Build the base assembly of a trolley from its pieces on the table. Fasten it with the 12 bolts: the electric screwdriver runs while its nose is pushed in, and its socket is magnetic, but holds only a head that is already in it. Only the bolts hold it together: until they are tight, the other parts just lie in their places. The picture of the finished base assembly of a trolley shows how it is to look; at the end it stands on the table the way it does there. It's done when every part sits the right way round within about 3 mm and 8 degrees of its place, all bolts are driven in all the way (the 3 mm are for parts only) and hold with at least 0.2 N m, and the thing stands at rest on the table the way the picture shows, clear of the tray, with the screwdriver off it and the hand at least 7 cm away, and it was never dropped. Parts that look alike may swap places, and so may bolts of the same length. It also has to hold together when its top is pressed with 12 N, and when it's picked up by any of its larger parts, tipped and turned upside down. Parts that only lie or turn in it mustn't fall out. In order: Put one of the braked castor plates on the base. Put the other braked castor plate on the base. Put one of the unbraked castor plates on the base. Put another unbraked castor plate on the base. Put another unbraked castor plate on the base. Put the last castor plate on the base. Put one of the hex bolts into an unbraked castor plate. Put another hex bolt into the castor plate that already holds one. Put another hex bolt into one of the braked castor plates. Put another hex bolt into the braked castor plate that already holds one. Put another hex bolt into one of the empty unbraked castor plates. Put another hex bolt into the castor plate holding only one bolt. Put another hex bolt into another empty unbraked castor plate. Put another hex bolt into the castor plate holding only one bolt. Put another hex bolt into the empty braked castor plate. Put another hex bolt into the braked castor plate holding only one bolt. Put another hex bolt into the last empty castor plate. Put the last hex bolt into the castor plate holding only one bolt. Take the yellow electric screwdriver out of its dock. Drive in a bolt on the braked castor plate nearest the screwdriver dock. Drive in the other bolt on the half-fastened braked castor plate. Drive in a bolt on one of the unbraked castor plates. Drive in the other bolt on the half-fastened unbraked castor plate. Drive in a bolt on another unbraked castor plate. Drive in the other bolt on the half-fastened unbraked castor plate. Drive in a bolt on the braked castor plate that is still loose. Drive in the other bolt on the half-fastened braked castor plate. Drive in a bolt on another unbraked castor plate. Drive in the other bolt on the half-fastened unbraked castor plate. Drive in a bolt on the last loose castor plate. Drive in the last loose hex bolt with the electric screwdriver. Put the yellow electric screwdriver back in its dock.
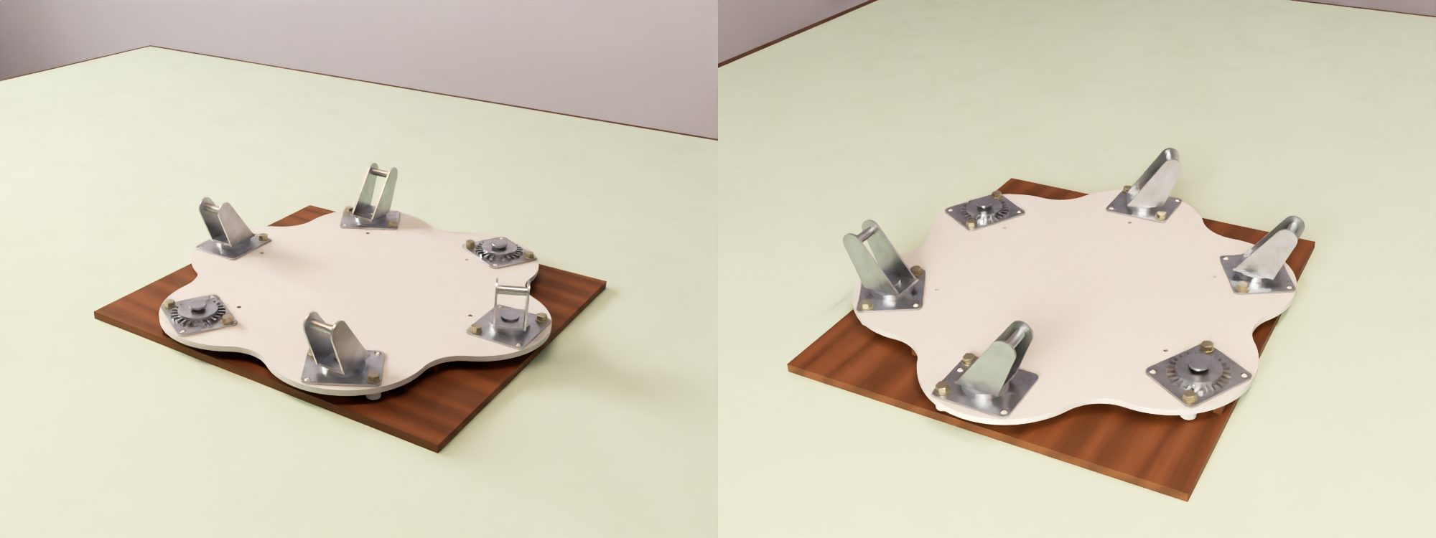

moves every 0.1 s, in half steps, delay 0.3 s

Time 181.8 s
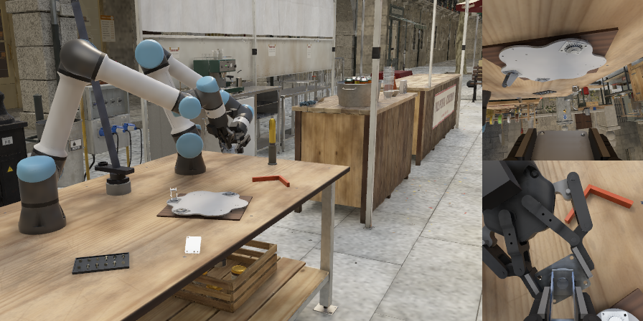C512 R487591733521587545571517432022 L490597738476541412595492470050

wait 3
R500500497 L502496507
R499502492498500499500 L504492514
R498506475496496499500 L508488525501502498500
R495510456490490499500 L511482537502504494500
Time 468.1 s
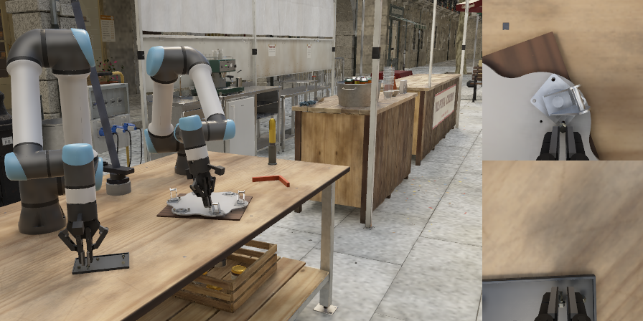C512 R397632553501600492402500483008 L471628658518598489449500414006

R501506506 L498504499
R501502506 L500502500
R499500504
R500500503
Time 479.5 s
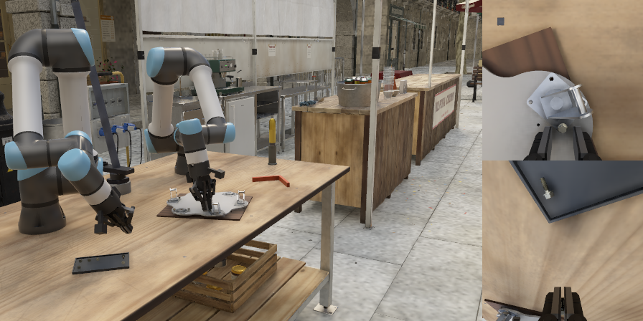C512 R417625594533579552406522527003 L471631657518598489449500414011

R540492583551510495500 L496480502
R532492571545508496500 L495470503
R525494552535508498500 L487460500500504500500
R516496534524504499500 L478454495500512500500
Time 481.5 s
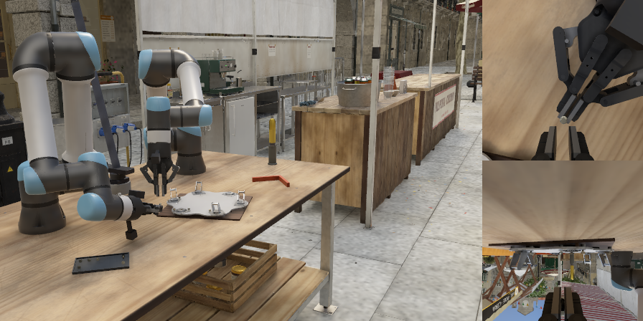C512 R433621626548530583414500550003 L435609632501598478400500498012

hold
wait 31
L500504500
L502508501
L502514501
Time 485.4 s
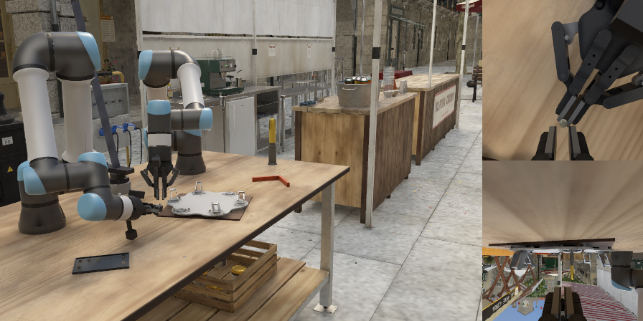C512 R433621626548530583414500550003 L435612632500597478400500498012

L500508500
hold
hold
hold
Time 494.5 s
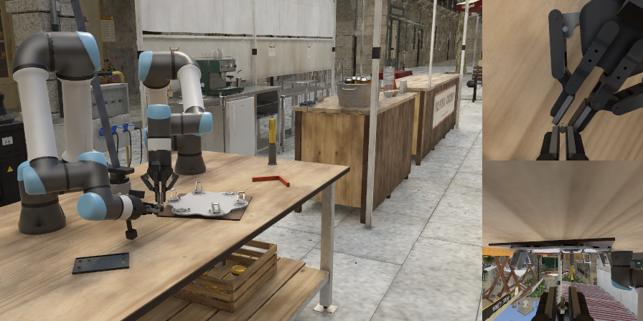C512 R433621626548530583414500550012 L435615631500597478400500498005

R484498450477494502500 L515480504501512498500
R483502442465492502500 L529476512504524498500
R484506435452490502500 L551482519506540499500
R485508433445486504497 L571494528506556499500
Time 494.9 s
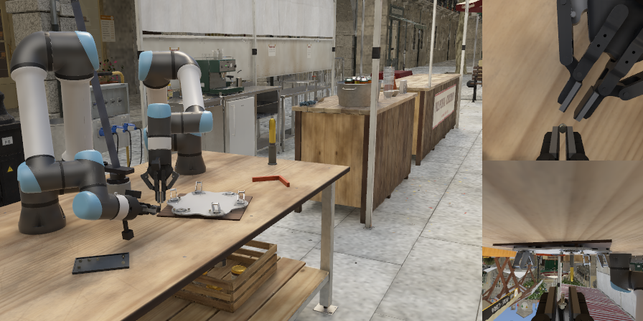C512 R431620622548532582414502550012 L435614631500597478400500499005

R487506432444482505500 L583500535506566499500
R486506426442480507500 L587496539506572499500
R485506425441478508500 L589498540504574501500
R482508428441476511500 L589502540503576500500
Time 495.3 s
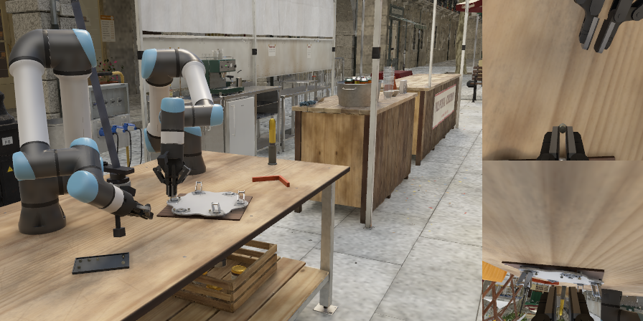C512 R427621608541558570410515540012 L446611635495598481404501529005

R482508428442474514500 L587500539500576503500
R486508426445474516500 L586498538499574504500
R487510424446474518500 L578508534499568504500
R486512429451474519500 L565520528499558504500
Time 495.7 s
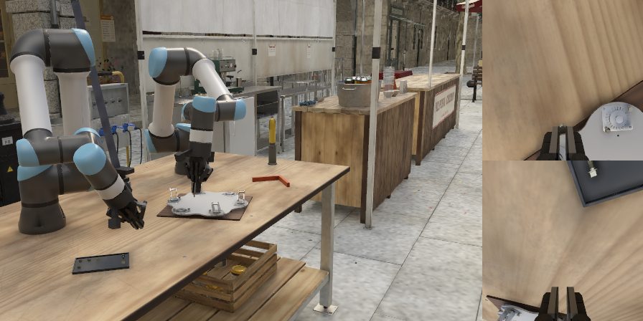C512 R423623592527585545404522517008 L465610644487599489435500576005

R487514440459476518500 L545536521499544504500
R491518451467482514500 L528548513499528502500
R493518468478488511500 L513552506500512500500
R496518483488494505500 L507550501500504500500
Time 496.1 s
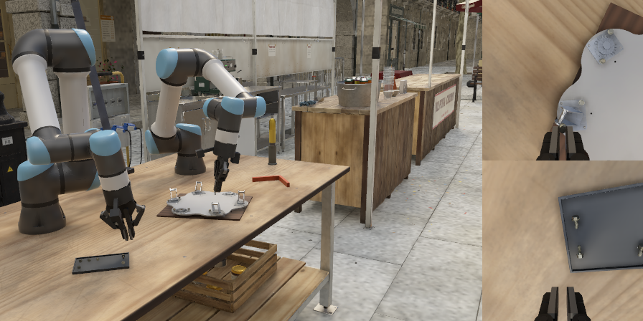C512 R420625576509599513401510491008 L482612651479598496480499598005

L504538498
L501522498
R500500500 L501508498
R500502500
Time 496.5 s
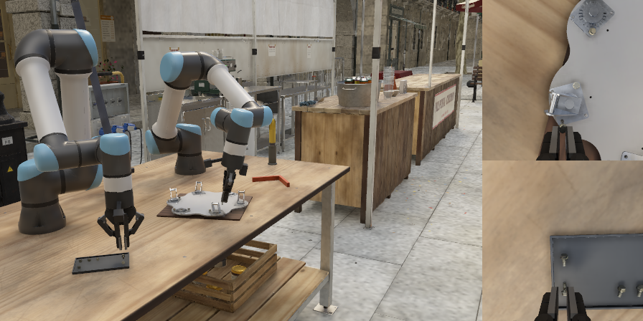C512 R418628568501600497402500480008 L486623653477597499493499600005

hold
hold
hold
hold
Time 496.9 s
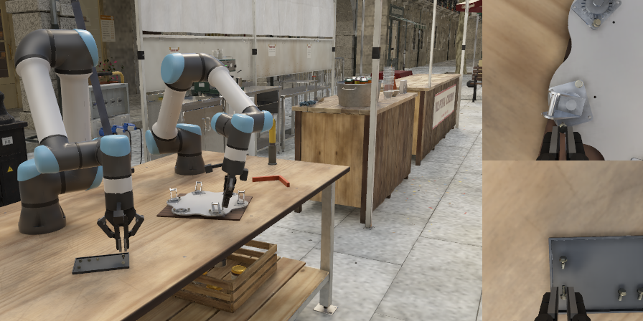C512 R418629568501600497402500480008 L487626652478597499493500600005

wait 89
R500504500500498500500 L500504500
R500508500 L502508501
R500514500500496500500 L503510500
R500516500 L503510500
R498516499500498500500 L501510498
R498514499 L500508500
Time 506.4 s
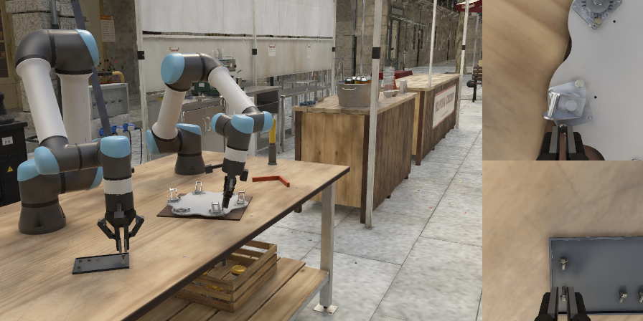C512 R418630568501600497402500479008 L487627653478597499493500600005

R499512502
R499508502 L502504501
R496504499
R493502496
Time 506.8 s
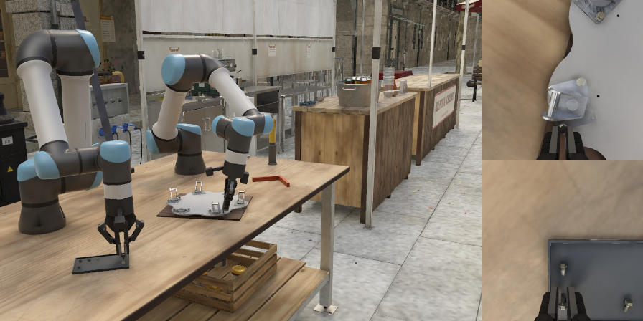C512 R418633568501600497403500478008 L487629652478597499493500600005

R494502498 L500504500
R497504497
hold
R500502500
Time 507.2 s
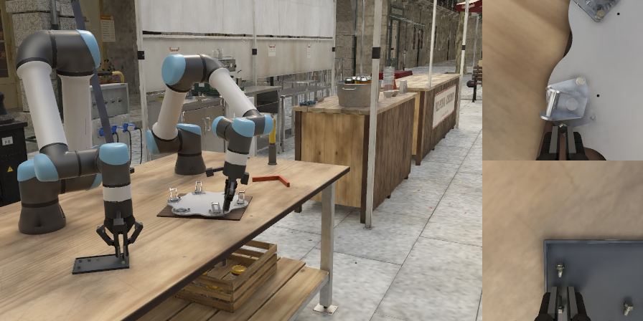C512 R417634568501600497403500478008 L487629653478597499493500600005

hold
hold
hold
hold
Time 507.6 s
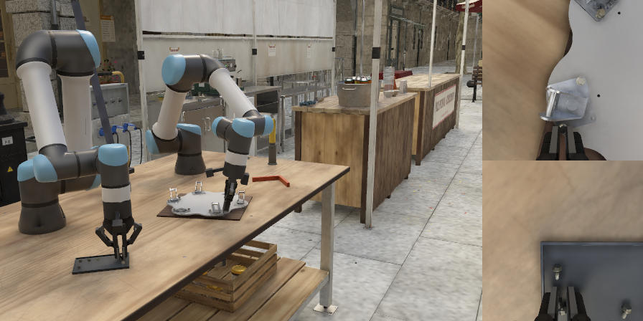C512 R416635568501600497403500478008 L487630652478597499493500600005

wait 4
R500502500
hold
R500502500
hold
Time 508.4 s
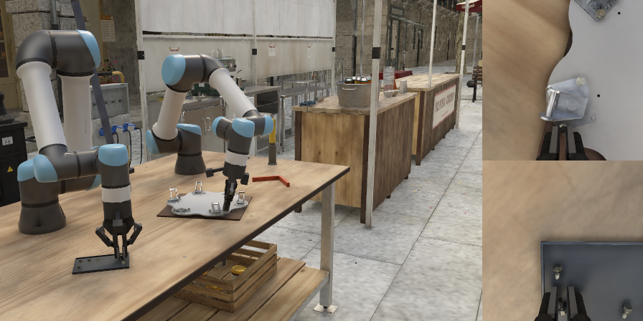C512 R416635568501600497403500478008 L487630652478597499493500600005

hold
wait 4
R500500500500500500492
hold
hold
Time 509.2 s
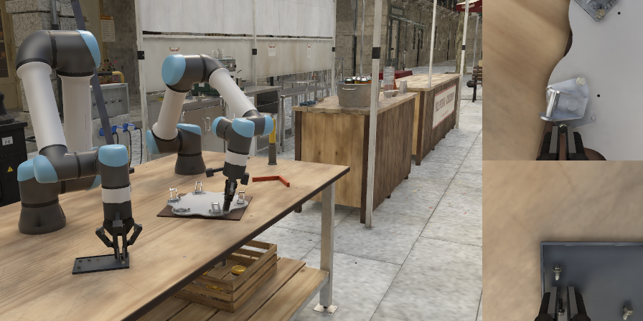C512 R416635568501600497403500478008 L487630652478597499493500600005

hold
hold
hold
hold
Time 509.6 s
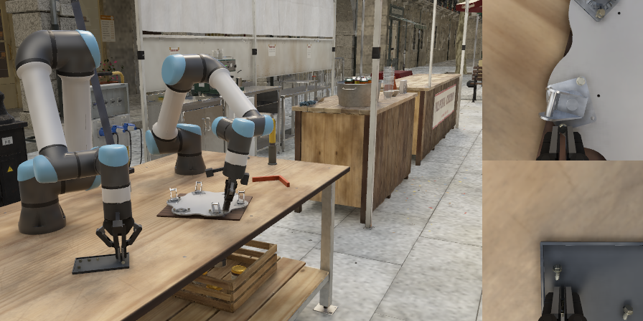C512 R416635568501600497403500478003 L487630652478597499493500600005

R500496500
R500488500
R500480500
R500478500
R500482500
R500488500
hold
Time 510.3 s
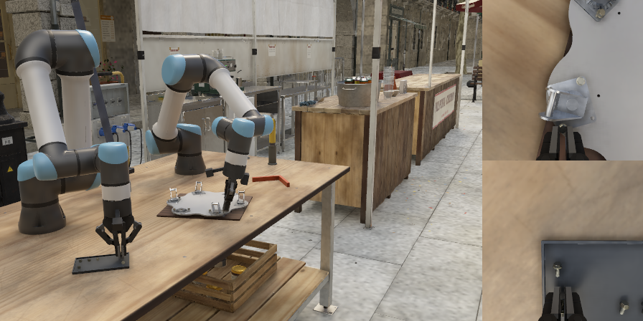C512 R416633568501600497403500478003 L487630652478597499493500600005

hold
hold
hold
hold
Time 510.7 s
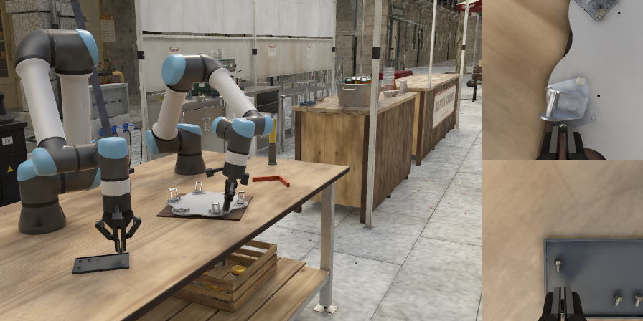C512 R416630568501600497403500478003 L487630652478597499493500600005

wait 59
R500496503
R501490508504502498500
R506486521514508493500 L501502498
R510484535523514488500 L501504498
R515486554533520486500 L500504500498500499500
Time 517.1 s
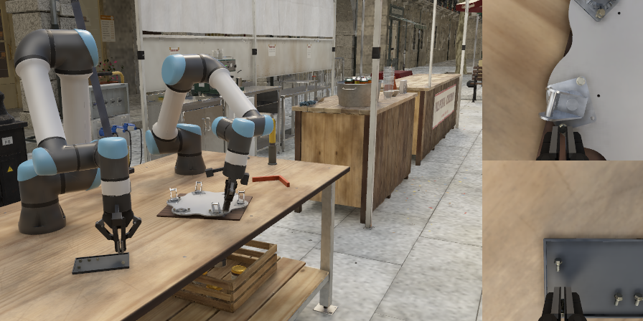C512 R416630568501600497403500478003 L487630652478597499493500600005

R519488571544524482500 L500504500
R523490579551526483500
R524490580554528482500 L502502501
R524492580557526485500
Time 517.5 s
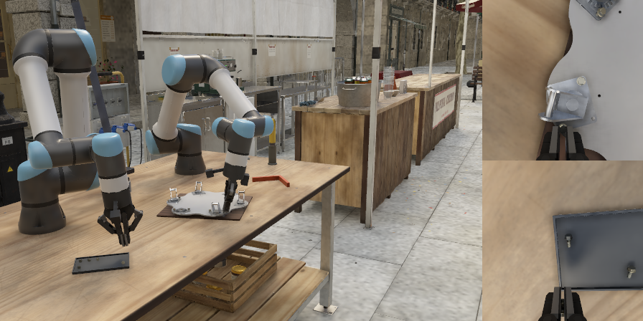C512 R419627576509599511401510488003 L487630652478597499493500600005

R523492579558524486500 L500502500500500500514
R523490579559522489500 L500502500500500500506
R523490579559520492500 L500502500
R520490579560520493500
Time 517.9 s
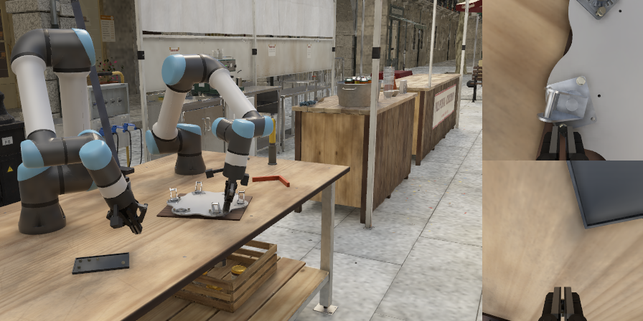C512 R424625593526586543404522514003 L487630653478597498493500600005

R518490578561518496500 L500500500
R516492571555514496500 L502494501
R517494564551510495500 L504488501
R514496548541506498500 L506474499
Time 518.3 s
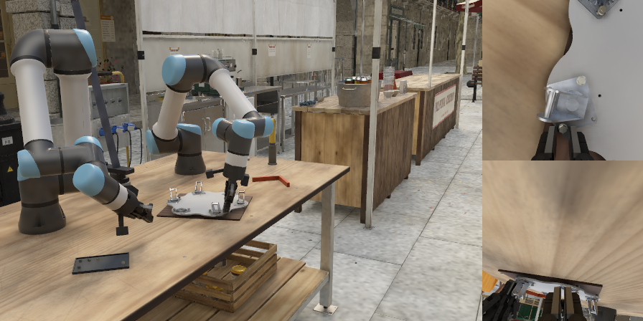C512 R429623610541559570409517539003 L487631653478597498493500600012

R508498530527504499500 L508462499
R503500515513502500500 L501454496501494498500
R501500506 L488454490501486498500
L464460481501474498500
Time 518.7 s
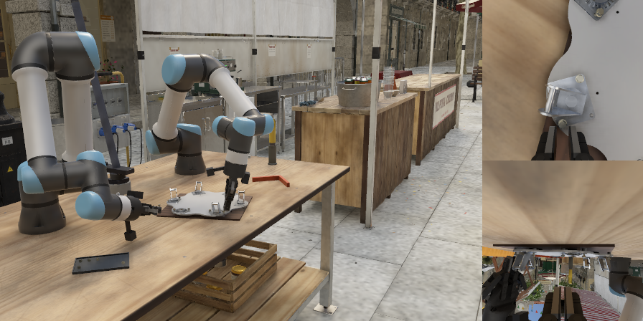C512 R433621624548530582413503549003 L488628653478597498493500600012

L442470473503460497500
L425476469503452497500
L414476465500446497500
L412480465500444497500
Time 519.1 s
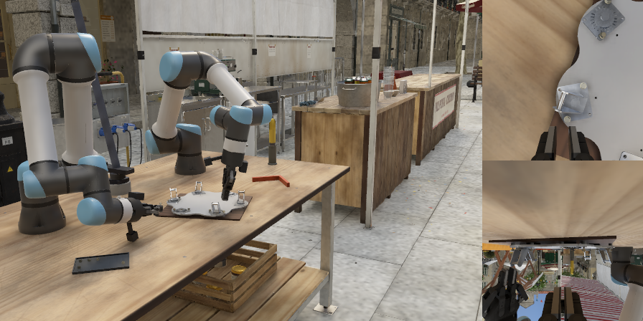C512 R434621626549526584414500550003 L485618650479598496482500598012

L412482468498444499500
L412480465497444500500
L408480460497444500500
L415484461499446502500
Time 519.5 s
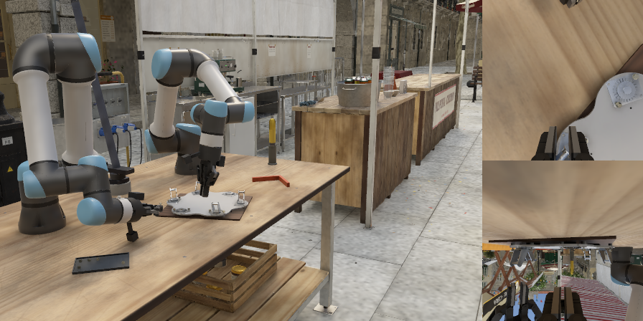C512 R434621626549526584414500550003 L467613643484598490445500584012

L419486466497450503500
L432494472495458503500
L450504482496470502500
L471514491499482502500
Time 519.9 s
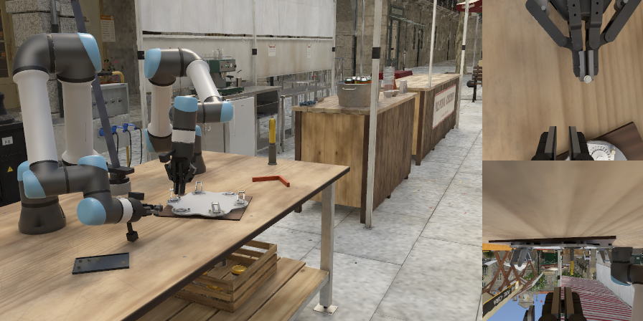C512 R434621626549526584414500550003 L447609636490598484415501553012

L488514495
L498512499499498502500
hold
L500500500
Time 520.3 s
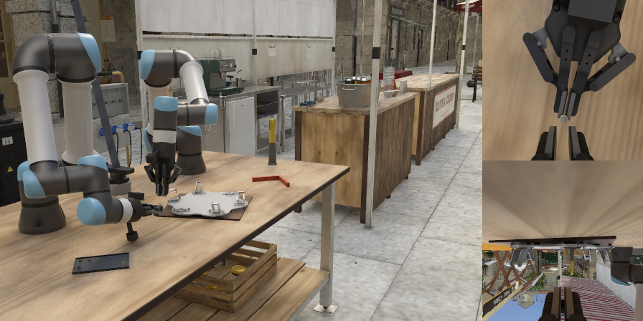C512 R434621626549526584414500550003 L436609631494598479405500531012

hold
hold
hold
hold
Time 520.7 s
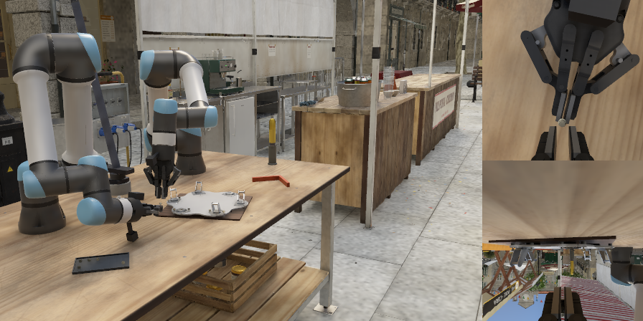C512 R434621626549526584414500550003 L436611631493597479405500530012

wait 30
L500502500
L500506500
L500510500
L501512498
L501512498
L500510500
L500508500
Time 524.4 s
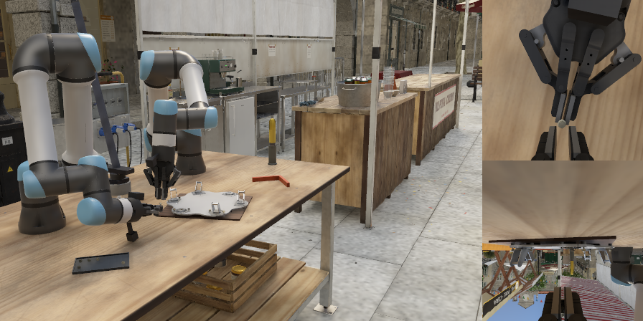C512 R434621626549526584414500550003 L436612631493597479405500531012

L502506501
L502504501
L500502500
hold
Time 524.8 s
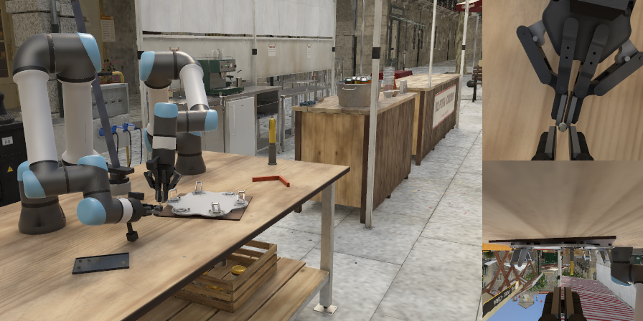C512 R434621626549526584414500550003 L436614631493597479405500531012

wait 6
L500502500
hold
hold
hold
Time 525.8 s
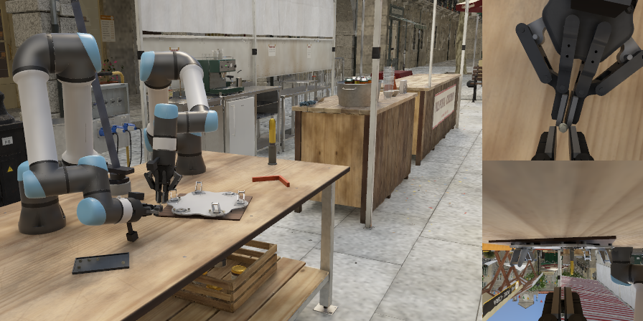C512 R434621626549526584414500550003 L436615631493597479405500531012

hold
hold
hold
L499500502500500500488
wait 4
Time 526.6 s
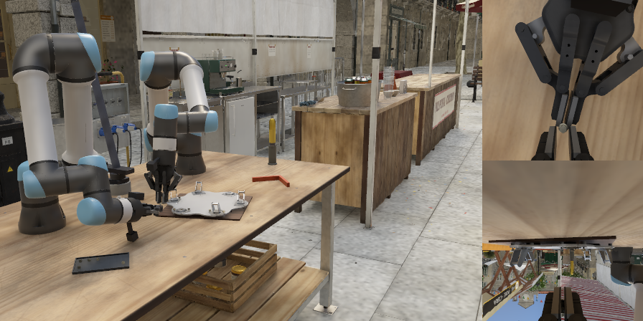C512 R434621626549526584414500550003 L436615631493597479405500531012

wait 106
R500500500501500498514
R500500500501500498506
R500500500500500500500
hold
hold
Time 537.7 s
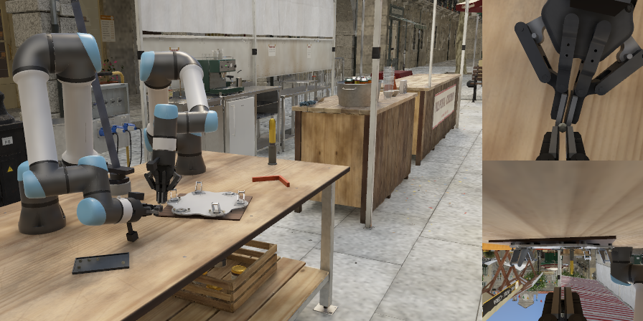C512 R434621626549525584414500550005 L436615631493597479405500531006

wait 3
R500500497 L500498500
R495498493 L501496498
R492496485497498497500 L503494500500498500500
R486496476491496492500 L506488502502494501500
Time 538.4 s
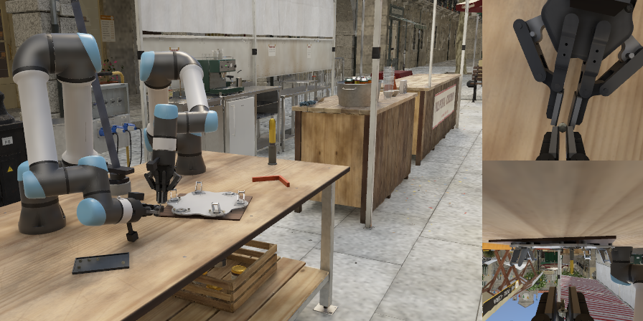C512 R434621626549525584414500550012 L436615631493597479405500531006

R482496469482492485500 L515486510504482501500
R478500466469486472500 L529490524507464504500
R478502464457478461500 L546496536509446505500
R478504464449472455500 L559500544512428505500
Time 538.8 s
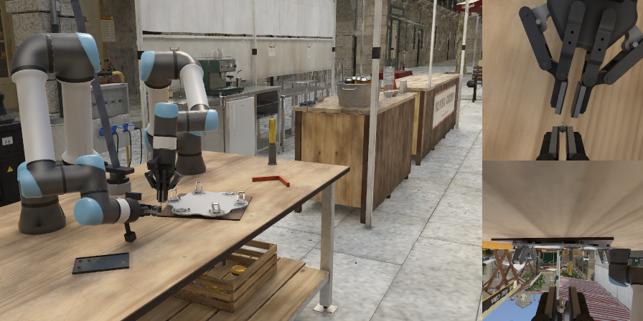C512 R432620623548527583413504549012 L436613631493598479404499529006

R478506464444468451497 L568504549515416504500
R480506465444464451500 L568510549514414502500
R481504466445460454500 L567512551513414500500
R483504465445456457500 L569510552510414498500
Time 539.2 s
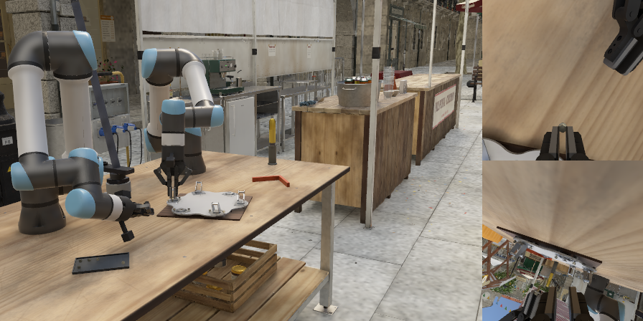C512 R427621615545539580413540529012 L446612638497599484401496489006

R483506465446454458500 L569506552508414496500
R478506464449450458500 L567508553508412494500
R477504462450446461500 L569504552506412492500
R478504461450444463500 L573504553505412491500
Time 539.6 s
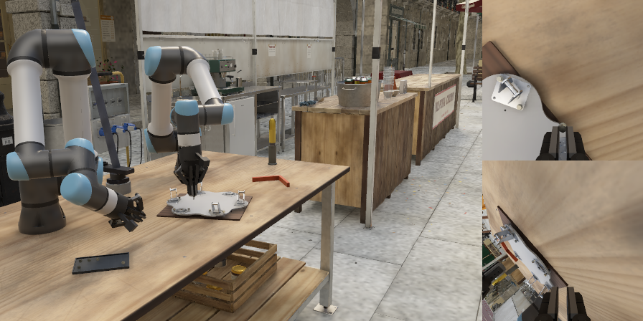C512 R422622607539557573432571481008 L461614649504600493429498430006

R481504463451442465500 L570506553502412488500
R481506463454438467500 L569508552502414486500
R478506464456436471500 L563510547502424486500
R477504465458434473500 L552518541500438487500
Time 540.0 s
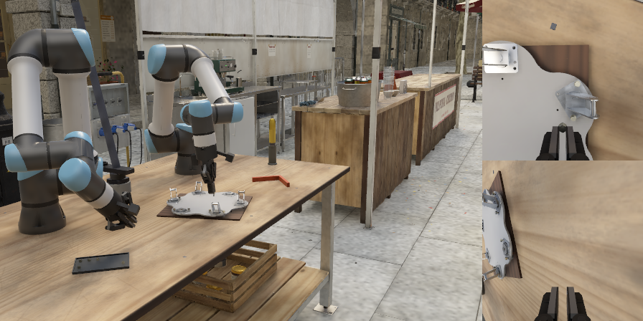C512 R417623599532572562472569434008 L477615661511599502489504401006

R478504464458432475500 L535528529501454490500
R479504462461430478500 L520536517499474494500
R479502462463428482500 L508536506500490497500
R478502461463426485500 L503528503
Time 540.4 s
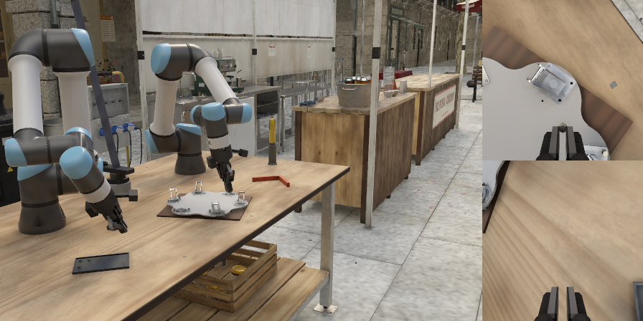C512 R412624591523584549525544414008 L491618671517598511545502411006

R477502462466426487500 L500514500
R478502464469424490500 L500504500
R480504465471424494500
R481506466473424498500
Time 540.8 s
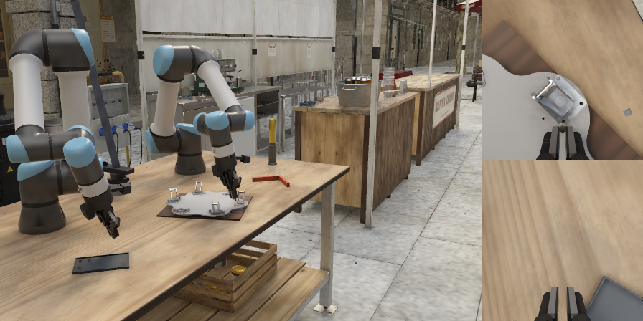C512 R408624584515592536568517428008 L494625674518598513556501417006

R483510470477432499500
R484516476482446500500
R487518484489464501500
R495514491493482502500
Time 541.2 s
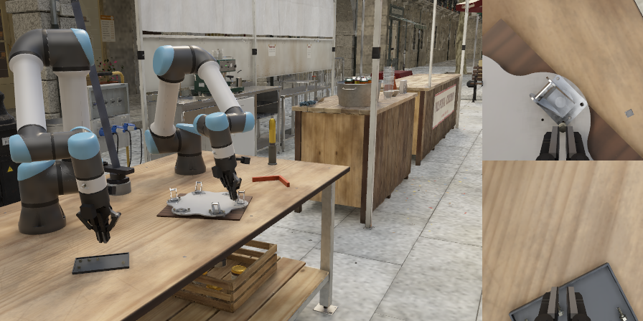C512 R402625575504598518598500483008 L494626674518598513556500417006

R498510496496494502500
R500506500
hold
hold
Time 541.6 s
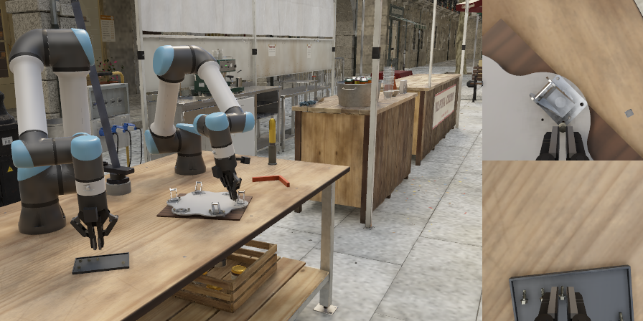C512 R399628571499600509599500512008 L494626674518598513556500417006

hold
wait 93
R500504500 L500504500
R502508501 L500508500
R502512501500504500500 L500510500
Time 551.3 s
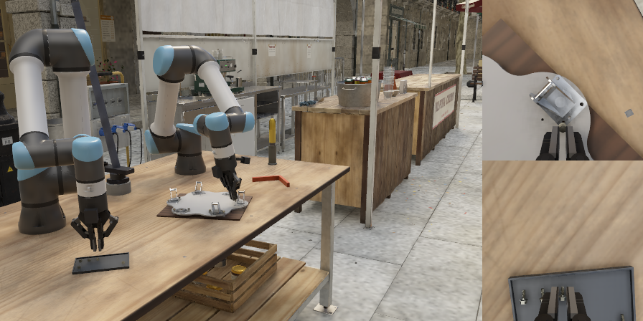C512 R399629571499600508599500513008 L494626674518598513556500417006

R501516498 L501510498
R501518498500504500500 L498510499
R499516502 L498508499
R500510500 L500504500
